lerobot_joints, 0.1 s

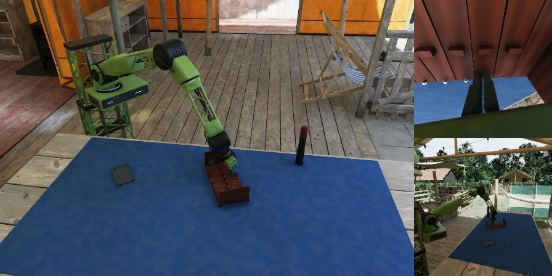R joints -5 65 81 36 33 -101, 1018 159 16, 9 33 -94, -97 25 0, 6. Torso joints 727. Base. Camera 1900 -779 1097, -63 54 -56, 67 74 -3
{"j1.pos": -4.8, "j2.pos": 64.9, "j3.pos": 81.0, "j4.pos": 36.1, "j5.pos": 32.6, "j6.pos": -101.2, "grip.pos": 6, "t1.pos": 727.1, "forward.pos": 0.0, "left.pos": 0.0, "turn_left.pos": 0.0}

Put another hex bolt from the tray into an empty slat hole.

{"j1.pos": -4.8, "j2.pos": 65.0, "j3.pos": 80.9, "j4.pos": 36.1, "j5.pos": 32.6, "j6.pos": -101.3, "grip.pos": 0, "t1.pos": 727.1, "forward.pos": 0.1, "left.pos": 0.1, "turn_left.pos": 0.0}
